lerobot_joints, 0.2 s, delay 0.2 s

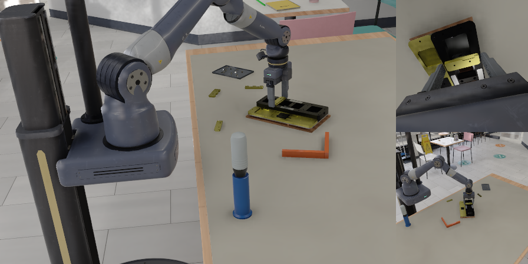R joints -39 68 54 0 58 -100, 523 375 47, 0 -1 -100, 65 76 0, 78. Torso joints 513. Base. Camera 227 -1271 763, 1 90 -44, 100 -5 -8
{"j1.pos": -39.0, "j2.pos": 67.7, "j3.pos": 54.3, "j4.pos": 0.0, "j5.pos": 58.1, "j6.pos": -100.5, "grip.pos": 71, "t1.pos": 513.1, "forward.pos": 0.0, "left.pos": 0.0, "turn_left.pos": 0.0}

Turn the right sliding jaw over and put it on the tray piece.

{"j1.pos": -39.0, "j2.pos": 66.9, "j3.pos": 54.4, "j4.pos": 0.0, "j5.pos": 58.8, "j6.pos": -100.5, "grip.pos": 71, "t1.pos": 513.1, "forward.pos": 0.0, "left.pos": -0.2, "turn_left.pos": 0.0}
